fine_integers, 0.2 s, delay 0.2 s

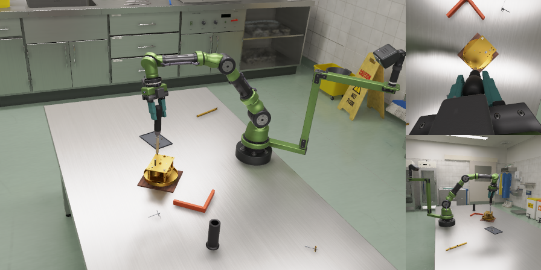R 322 -344 278, 13 25 -96, 89 -46 0, 36. Camera 1715 333 1079, -82 -28 -50, -36 93 7
32226,-34354,27783,-25394,-15420,-3686,3647

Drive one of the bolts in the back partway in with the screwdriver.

32194,-34446,27649,-25547,-15212,-3702,9
